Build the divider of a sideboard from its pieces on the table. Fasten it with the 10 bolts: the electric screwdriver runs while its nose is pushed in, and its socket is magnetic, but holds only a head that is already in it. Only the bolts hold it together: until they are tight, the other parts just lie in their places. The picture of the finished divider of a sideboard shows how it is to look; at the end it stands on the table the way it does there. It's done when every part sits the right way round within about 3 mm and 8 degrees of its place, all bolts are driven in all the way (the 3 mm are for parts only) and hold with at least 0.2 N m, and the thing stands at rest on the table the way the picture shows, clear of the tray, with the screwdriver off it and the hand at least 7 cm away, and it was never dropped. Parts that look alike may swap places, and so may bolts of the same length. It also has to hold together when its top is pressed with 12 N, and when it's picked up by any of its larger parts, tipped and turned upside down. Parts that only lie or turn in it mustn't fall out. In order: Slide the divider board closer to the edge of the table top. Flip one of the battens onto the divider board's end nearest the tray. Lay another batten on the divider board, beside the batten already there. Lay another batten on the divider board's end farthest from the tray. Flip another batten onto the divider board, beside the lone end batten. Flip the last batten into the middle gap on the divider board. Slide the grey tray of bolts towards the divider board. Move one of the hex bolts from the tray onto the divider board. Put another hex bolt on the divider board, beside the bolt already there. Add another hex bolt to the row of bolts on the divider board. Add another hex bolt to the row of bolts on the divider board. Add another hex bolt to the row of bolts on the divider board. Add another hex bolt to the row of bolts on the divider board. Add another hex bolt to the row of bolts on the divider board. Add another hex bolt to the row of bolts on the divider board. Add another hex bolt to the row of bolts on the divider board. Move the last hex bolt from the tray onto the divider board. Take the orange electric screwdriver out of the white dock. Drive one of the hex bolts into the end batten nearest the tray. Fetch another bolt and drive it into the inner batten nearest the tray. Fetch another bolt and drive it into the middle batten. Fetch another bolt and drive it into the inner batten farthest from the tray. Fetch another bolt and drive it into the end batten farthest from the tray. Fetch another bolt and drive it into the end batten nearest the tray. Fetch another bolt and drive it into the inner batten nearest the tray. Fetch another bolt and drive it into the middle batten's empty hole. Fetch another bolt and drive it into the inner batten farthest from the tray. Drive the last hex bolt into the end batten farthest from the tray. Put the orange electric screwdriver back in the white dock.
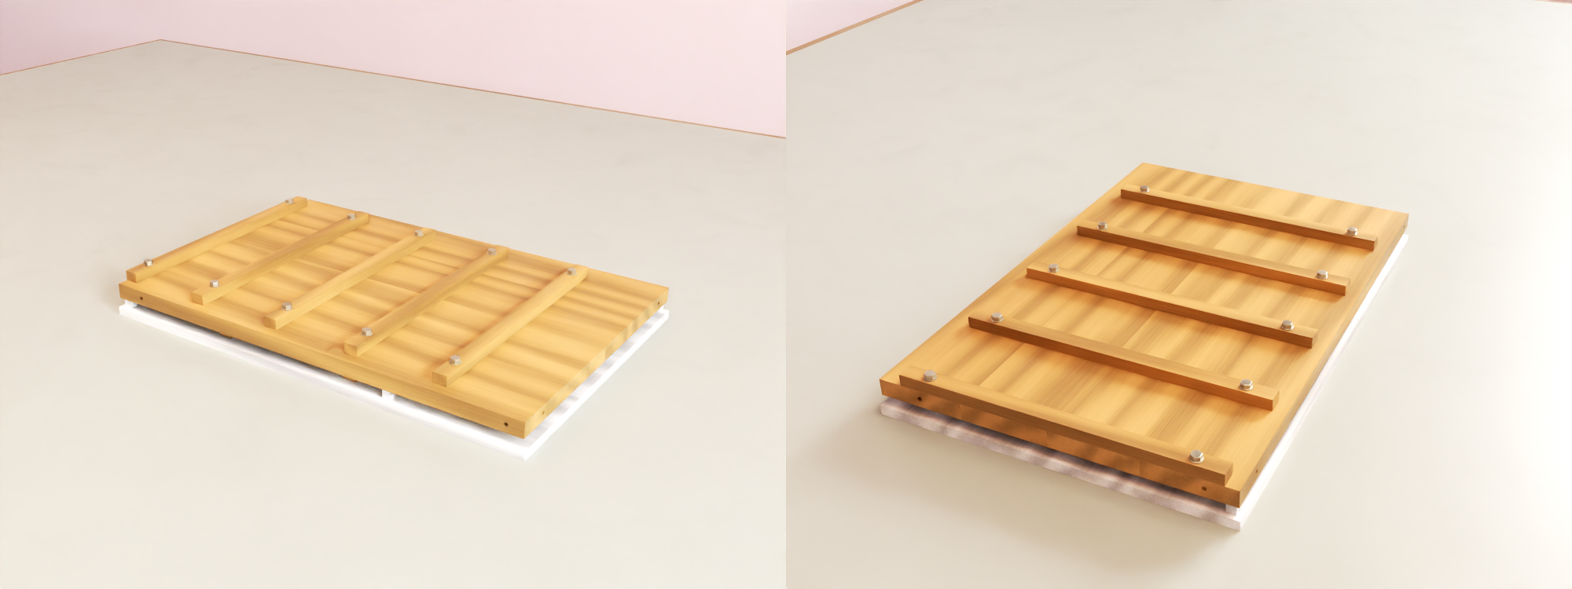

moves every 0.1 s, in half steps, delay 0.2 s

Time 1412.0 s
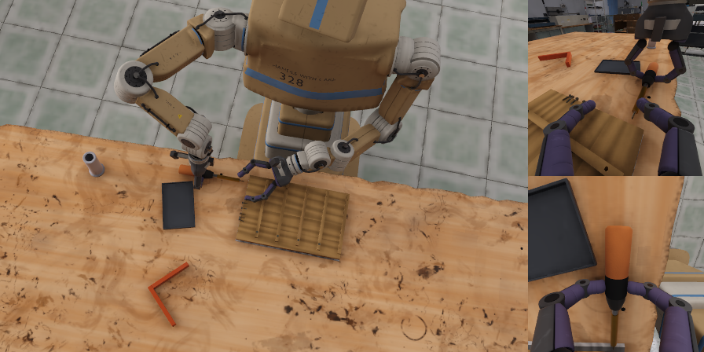C568 R465934423500600499520501598023t500480629i500520629e427839451 L497925411411536474472501596060t500539646i500462647e605920460

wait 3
R502496504
R502492504
R501488502
R503484501
R503482501
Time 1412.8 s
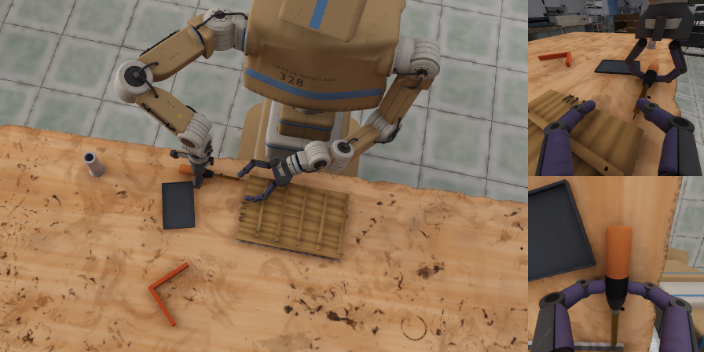C568 R464934424500600499520501598023t500480629i500520629e427839451 L497925411411536474472501596060t500539646i500462647e605920460

R501484502
R501488502
R501492502
hold
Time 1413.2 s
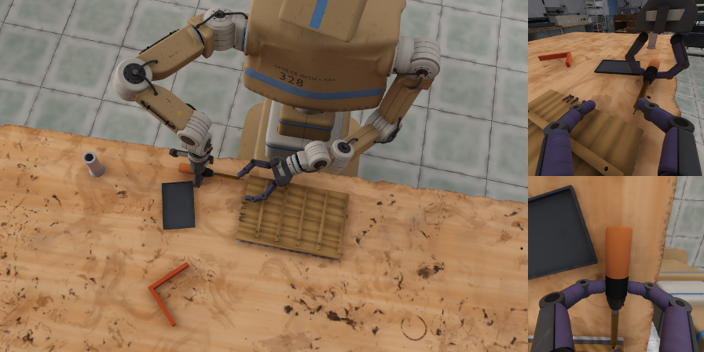C568 R464931424500600499520501598023t500480629i500520629e426838452 L497925411411536474472501596060t500539646i500462647e605920460

hold
hold
hold
hold
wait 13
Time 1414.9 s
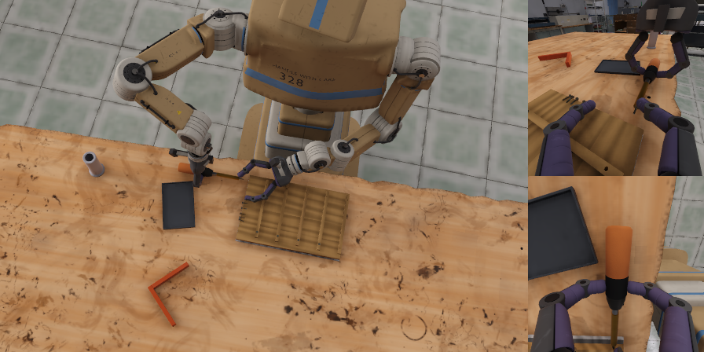C568 R464931424500600499520501598023t500480629i500520629e426837452 L497925411411536474472501596060t500539646i500462647e605920460

hold
hold
hold
hold
hold
hold
hold
hold
hold
Rt500514492
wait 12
L504496503
L506494504
L511492504
L516486505
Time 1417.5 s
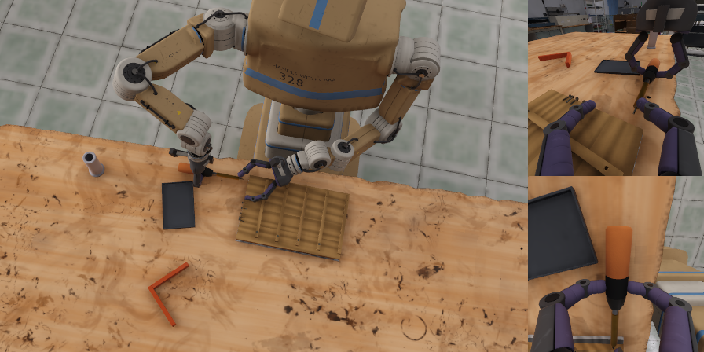C568 R464931424500600499520501598023t500480629i500521630e426837452 L497925411411536474472501596060t500539646i500462647e606920460

L519482506
L519480506
L517480507
L512484505
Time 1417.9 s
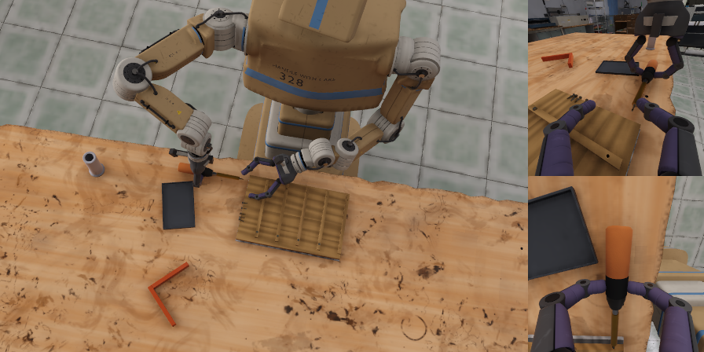C568 R464931424500600499520501598023t500480629i500521630e426837452 L501922412411536474472501596060t500539646i500462647e608920460

L508490503
hold
hold
hold
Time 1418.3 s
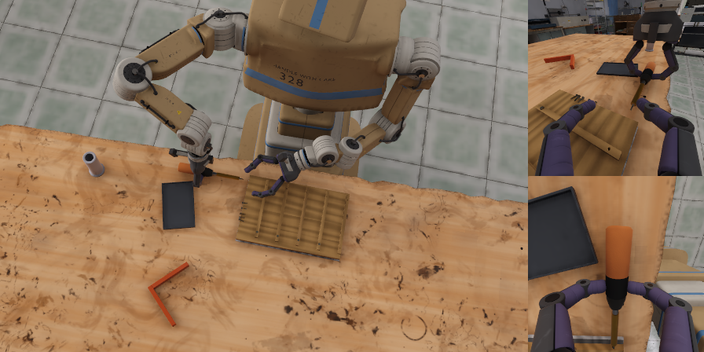C568 R464931424500600499520501598023t500480629i500521630e426837452 L502920412411536474472501596060t500539646i500462647e609921460

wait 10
Ri500480490
hold
hold
hold
hold
hold
hold
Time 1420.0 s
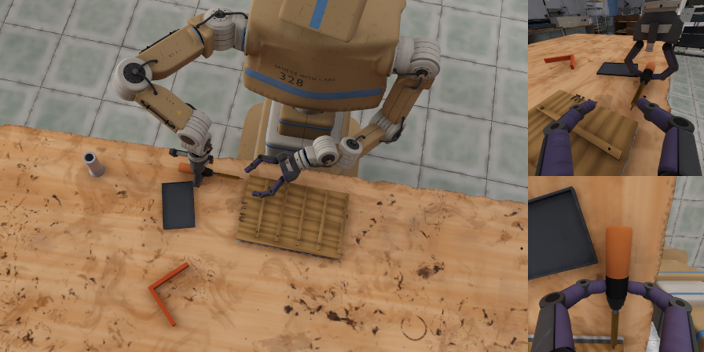C568 R464931424500600499520501598023t500481629i500521630e426837452 L502920412411536474472501596060t500539646i500462647e609921460

hold
R501492502 L508492503
R501488502 L514486506
R501480502 L528472511
R499472503 L541456511
R501460502499504498500 L554446504499500503500e526500462
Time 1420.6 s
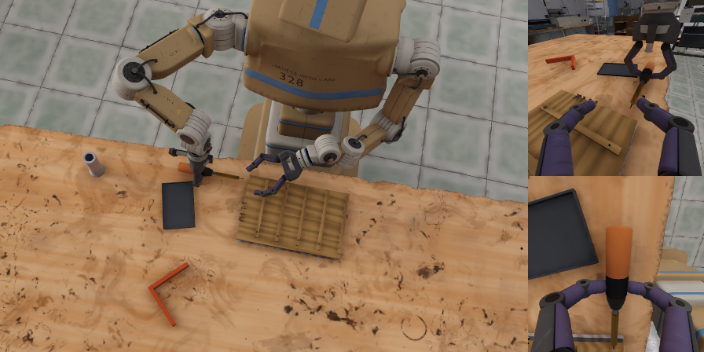C568 R464930424500600499520501598023t500481629i500521630e426837452 L504918413411536474472501596060t500539646i500462647e609921460

R505448497498508496500e498470514 L565440496497498504500t500499500i500501500
R516448492498516492500i500479489 L572446479496498506500
R531450482495526487500 L579454460496496509500
R543458474495536480500 L579466449496494511500
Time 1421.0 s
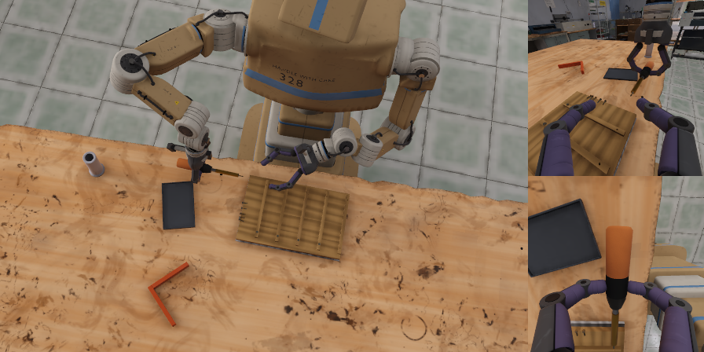C568 R465921423502600498524502597023t500481629i500521630e425833455 L516906413410534472471502596059t500538646i500462647e615921454

R552460469493544477500 L580466446496494513500
R558464468494548474500 L580468446496494513500
R559470470495546473500 L579472444496494513500
R557476471497546472500 L579472444495494512500
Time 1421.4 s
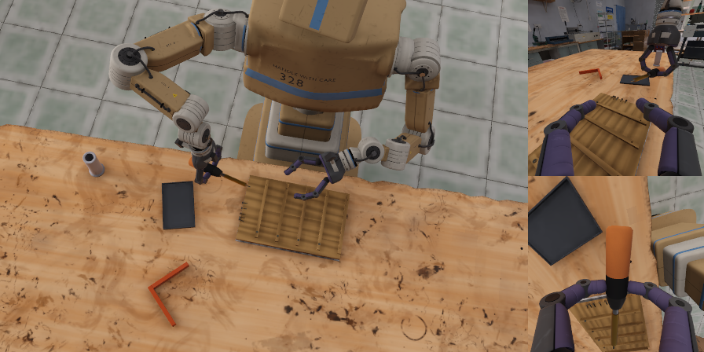C568 R474913417515598491551500586023t500481629i500521630e425830457 L533899401409525467466502594059t500538646i500462647e630917448

R559476470498546470500 L580472442493494513500
R555478472500544469500e499512498 L577468443494492514500e539490503
R555478472503544467500 L583466442496492513500
R554480473505544466500 L583466447495494512500
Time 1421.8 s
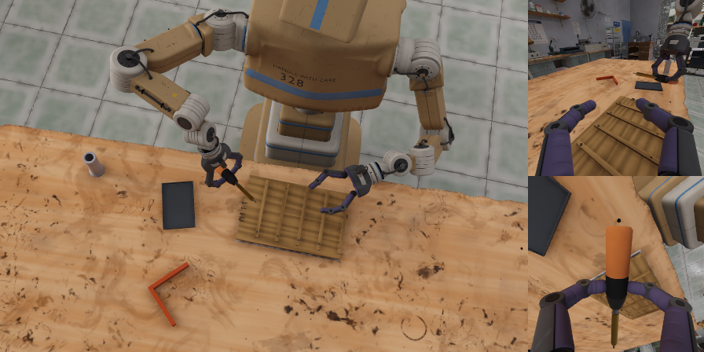C568 R487908410531593482576487563023t500481629i500521630e424832456 L550893388409516462462502592059t500538646i500462647e643914448

R550480475505542466500 L579466449495492512500
R550482475508542467500 L572472452495492512500
R552482474511542465500 L565476456495494512500
R553482471512540462500 L550482466496496509500
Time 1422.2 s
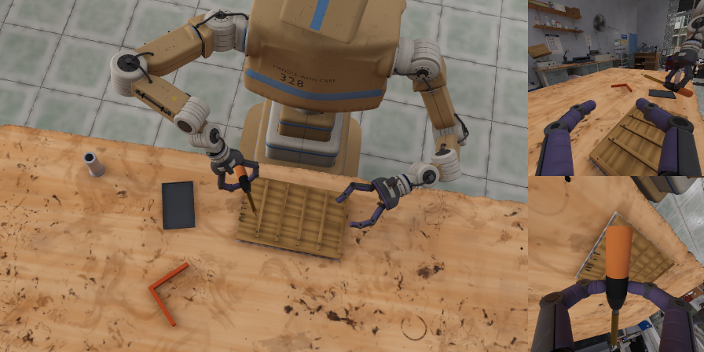C568 R499904403545585473587465535023t500481629i500521630e424836455 L568886376410506457457502590059t500538646i500462647e652910448

R553482471512538462500 L528486479498496505500
R550484475513536464500e508524485 L512492489
R548484476515536463500 Le493500495
R549484477516534461500 L499498503
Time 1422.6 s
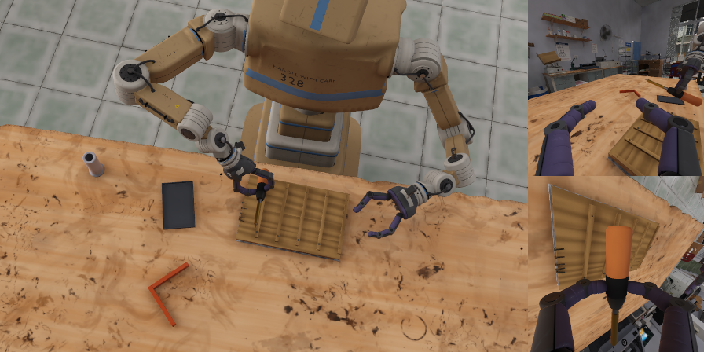C568 R511901396558574465579439504023t500481629i500521630e425842452 L577882369411500454454501589059t500538646i500462647e656907448

R549488477516534461500e512534485
R550484475518534460500
R547486478519530461500
R546488477520530459500
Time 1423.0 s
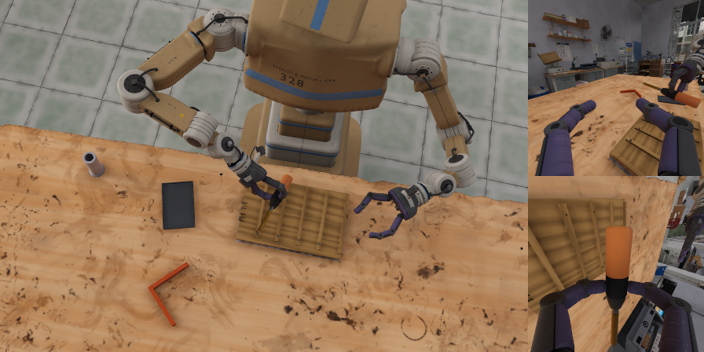C568 R523898390567561457557421477023t500481629i500521630e427848449 L577882369411500454454501589059t500538646i500462647e655907447

R546490475521528458500
R544492471521528458500
R543492474522526460500
R544492476523526457500
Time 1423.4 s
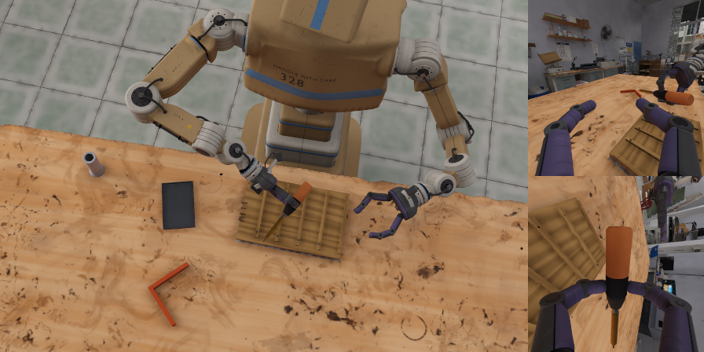C568 R533896384573547451523414454023t500481629i500521630e431857445 L577882369411500454454501589059t500538646i500462647e655907448

R546490477523524457500e533546486
R546490477523524457500i500479488
R548492476523522457500
R534494483516516470500
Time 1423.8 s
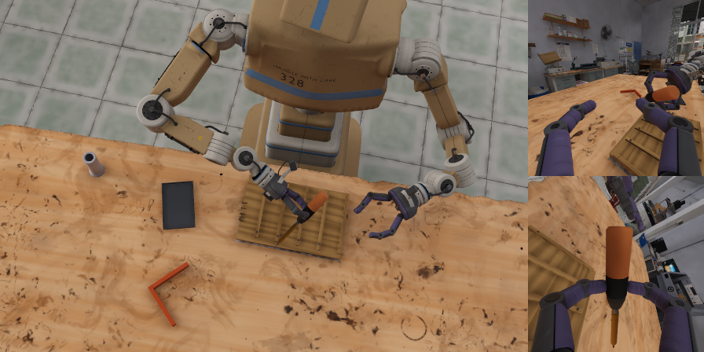C568 R543894377576533444487423438023t500481629i500521630e438867442 L577882369411500454454501589059t500538646i500462647e655907448

R513496495t500513493
R502496504501502497500
R500496504499500498500
hold
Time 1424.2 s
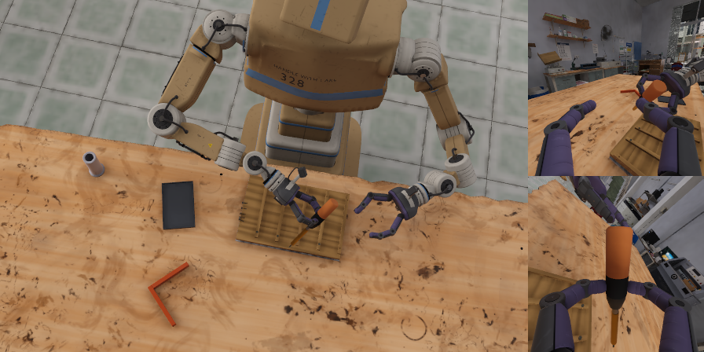C568 R549893374575525439468433433023t500481629i500521630e444875441 L578882369411500454454501589059t500538646i500462647e655907447

hold
R501496502501500497500
R517498494510506484500
R537498484519514466500
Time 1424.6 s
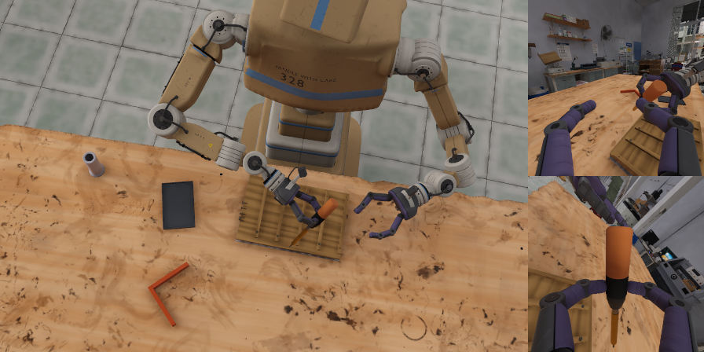C568 R549893374576524439467434433023t500481629i500521630e444875441 L578882369411500454454501589059t500538646i500462647e655907448

R546498479523518457500e554550495
R544494480524520454500
R544494480524518454500
R544496480524516454500
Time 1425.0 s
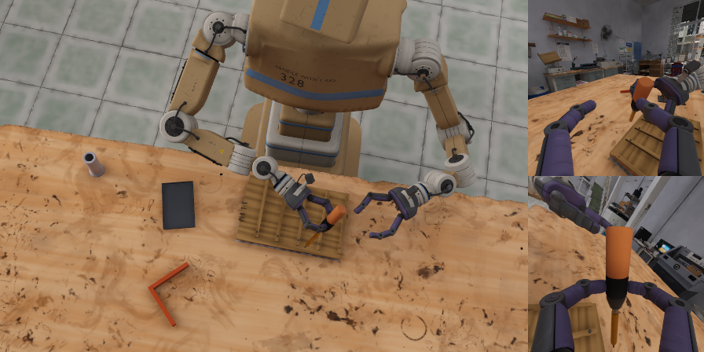C568 R557893370574514435446455429023t500481629i500521630e451882440 L578882369411500454454501589059t500538646i500462647e655908447

R541498484523514457500
R533498486520512463500
R522496491513510473500
R513496495507506483500
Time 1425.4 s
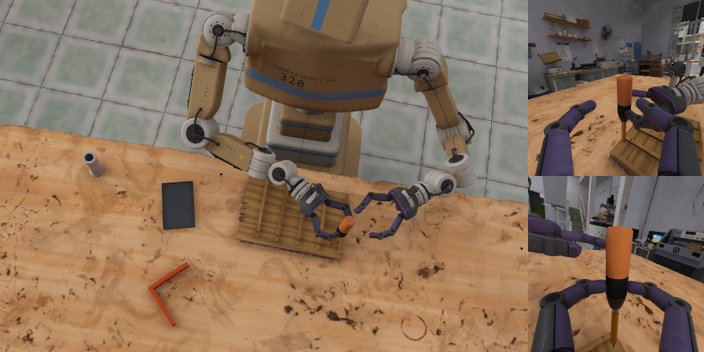C568 R566892365570503428429488431023t500481629i500521630e466893441 L578882369411500454454501589059t500538646i500462647e655908447

R506496499
R503496501501502497500e506496495
hold
hold
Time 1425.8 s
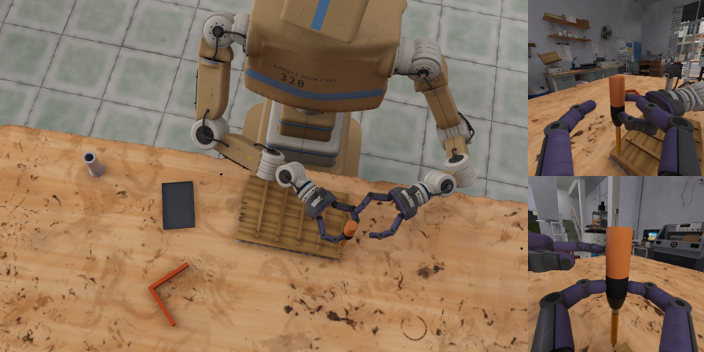C568 R569892363567499426426499433023t500481629i500521630e472897443 L578882369411500454454501589059t500538646i500462647e655908447

hold
hold
hold
hold
hold
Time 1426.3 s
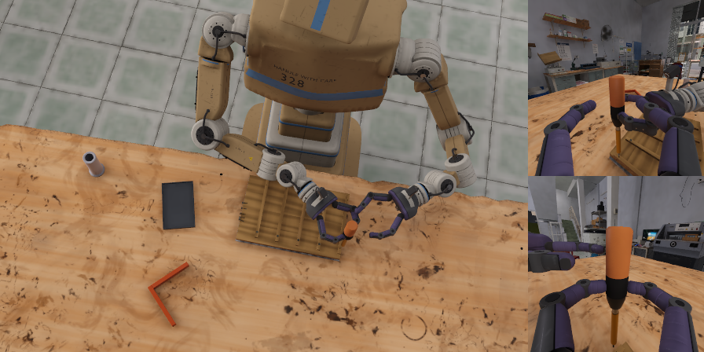C568 R569892363566499425425500434023t500481629i500521630e472896442 L578882369411500454454501589059t500538646i500462647e655908447

hold
hold
hold
hold
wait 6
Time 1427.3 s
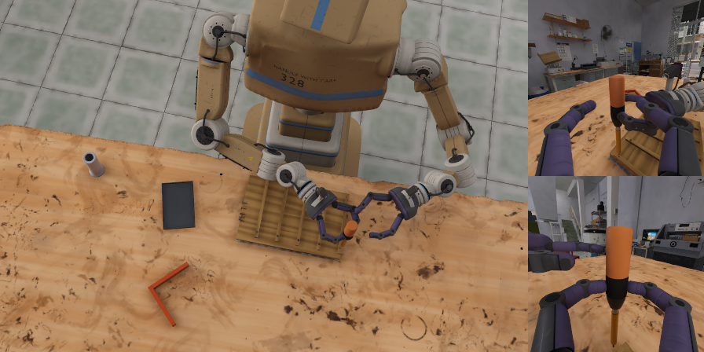C568 R569892363566499425425500434023t500481629i500521630e472896442 L578882369411500454454501589059t500538646i500462647e655908447

hold
hold
hold
hold
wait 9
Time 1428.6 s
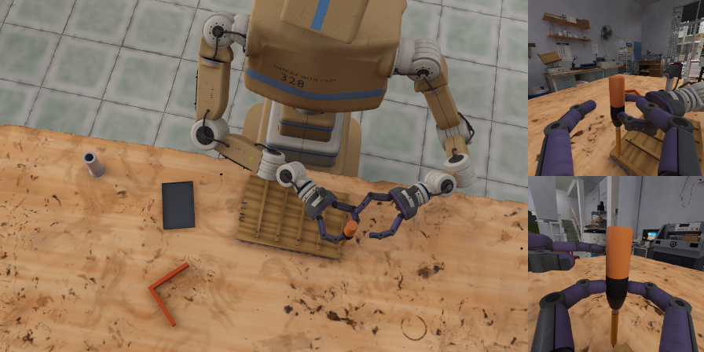C568 R569892363566499425425500434023t500481629i500521630e472896442 L578882369411500454454501589059t500538646i500462647e655908447

hold
R496496502 L496498502
R496498502 L492498497
R497502499501500502500 L483500493t500498500i500504500
R496504497 L472502489t500494500i500509499
R495504498 L467504488t500489498i500516497
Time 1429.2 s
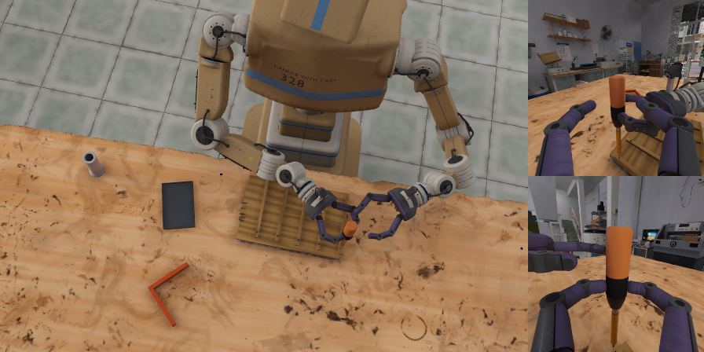C568 R569892363566499425425499434023t500481629i500521630e472896442 L577882368411500454454501589058t500538646i500462647e655908447

R496506500 L467504488t500500501i500499500
R496504500501500502500 L470504489t500504501
R496500502 L476500492t500506501
L479500495t500502500
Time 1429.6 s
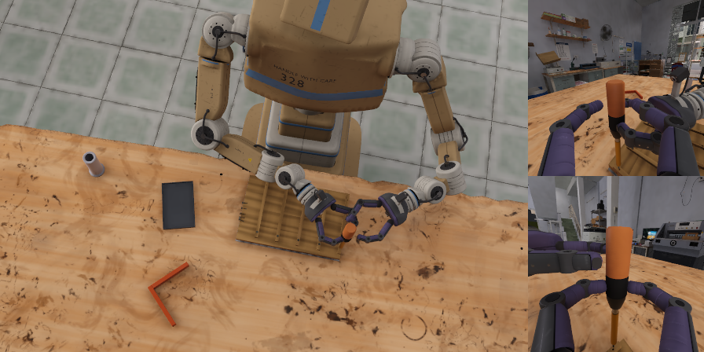C568 R569894362566500425425499434023t500481629i500521630e472897443 L570884365411500454454501589044t500532646i500471646e650909443

L486498498
Ri500479487
hold
hold
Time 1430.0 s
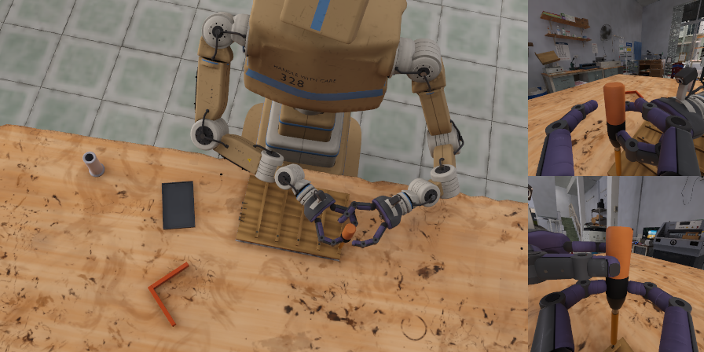C568 R568895362567501425425499433023t500481629i500521630e472897443 L566885363411500454454501589054t500536646i500465646e647909441

hold
hold
hold
hold
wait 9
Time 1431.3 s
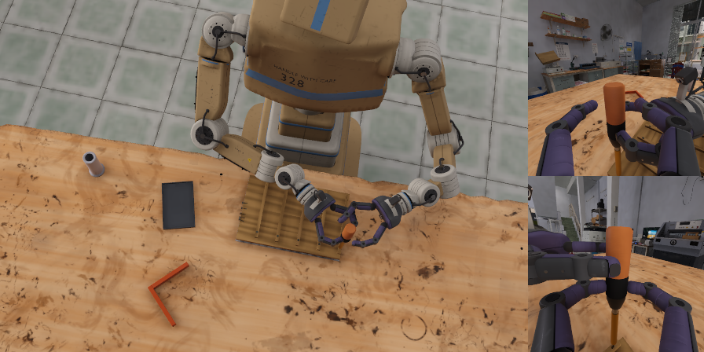C568 R568895362566501425425499433023t500481629i500521630e472896443 L566885363411500454454501589054t500536646i500465646e647909441

hold
hold
hold
hold
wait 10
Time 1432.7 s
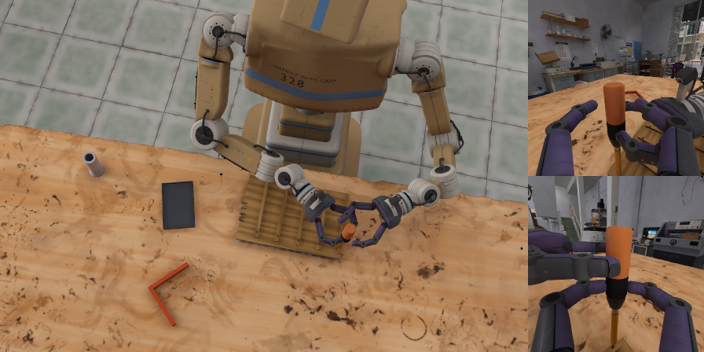C568 R568895362566501425425499433023t500481629i500521630e472896443 L566885363411500454454501589054t500536646i500465646e647909441

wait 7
R499498503
R500500504
R500500504
R500500504
hold
